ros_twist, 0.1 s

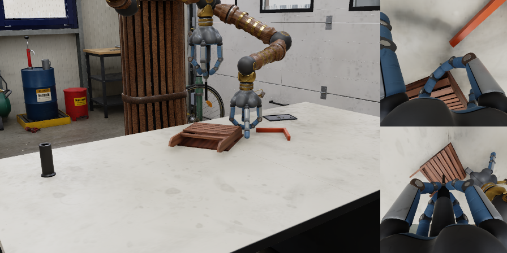R 567 -124 1050, 0 0 -100, 70 71 0, 23, tips 0 -21 178, 21 -1 178, 0 21 179, -21 0 179. L 613 57 780, 0 -1 -100, 61 79 -1, 0, tips 0 7 162, 139 0 163, 0 -8 162, -139 0 163. Base. Camera 1903 -1074 1266, -81 53 -27, 55 84 -2

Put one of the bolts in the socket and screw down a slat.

right_twist: {linear: {x: 0.000, y: 0.000, z: 0.000}, angular: {x: 0.00, y: 0.00, z: 0.00}}
right_gripper: {position: 0.008}
right_thumb: {thumb_x: 0.000, thumb_y: 0.000, thumb_z: 0.000}
right_index: {index_x: 0.000, index_y: 0.000, index_z: 0.000}
right_middle: {middle_x: 0.000, middle_y: 0.000, middle_z: 0.000}
right_ring: {ring_x: 0.000, ring_y: 0.000, ring_z: 0.000}
left_twist: {linear: {x: 0.001, y: 0.001, z: 0.011}, angular: {x: 0.00, y: 0.00, z: 0.00}}
left_gripper: {position: 0.000}
left_thumb: {thumb_x: 0.000, thumb_y: 0.000, thumb_z: 0.000}
left_index: {index_x: 0.000, index_y: 0.000, index_z: 0.000}
left_middle: {middle_x: 0.000, middle_y: 0.000, middle_z: 0.000}
left_ring: {ring_x: 0.000, ring_y: 0.000, ring_z: 0.000}
cmd_vel: {linear: {x: 0.000, y: 0.000}, angular: {z: 0.00}}
